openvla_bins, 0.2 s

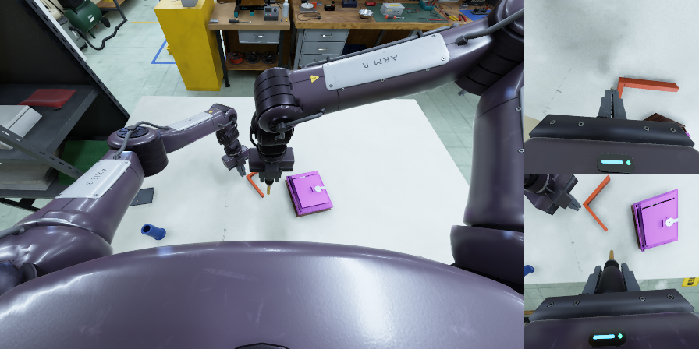R 22 10 529, 0 49 87, 100 -1 1, 35. L -88 -5 789, 19 69 70, 79 -54 31, 2. Base. Head 0 60. Camera 746, 0 -49 -87

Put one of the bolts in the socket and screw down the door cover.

128 128 128 128 128 128 0 128 128 128 128 128 128 0 132 113 128 128 128
